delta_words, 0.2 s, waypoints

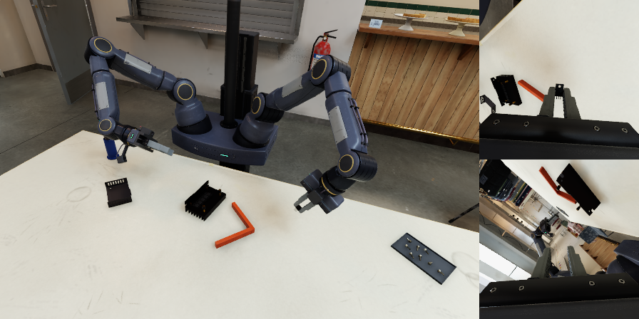R -213 498 741, 93 15 -33, 14 70 70, 28. L 218 557 567, -40 88 25, 63 46 -62, 13. Base. Camera 1420, 3 57 82, 100 -6 0

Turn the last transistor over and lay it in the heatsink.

R right 0 L left 53 up 5 away 23 tipaway 2 cw 4 tipleft 8 close 5
